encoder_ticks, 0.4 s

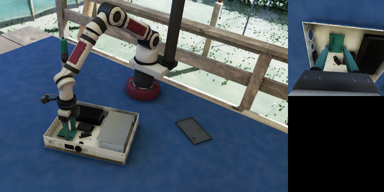R joints 6 51 86 -12 50 -131, 462 -41 26, 0 1 -100, -93 -37 0, 45. Camera 969 546 768, -71 -39 -58, -54 84 9
2111,2632,3024,1912,2619,559,45

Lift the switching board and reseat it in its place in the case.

2111,2632,3024,1912,2619,559,39
